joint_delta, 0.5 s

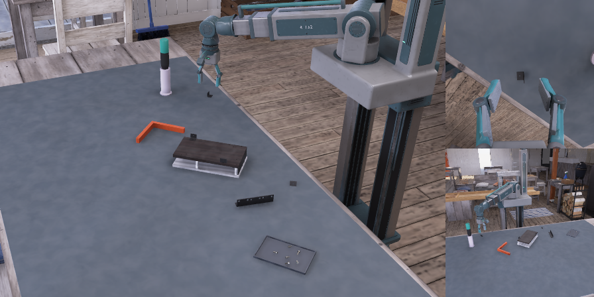R joints 47 79 53 51 1 -79 88, 431 -404 74, 2 0 -100, 70 -71 1, 62. Torso joints 680. Base. Camera 1324 1510 1097, -38 -75 -54, -90 44 2

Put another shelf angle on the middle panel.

R614478511511723464351478
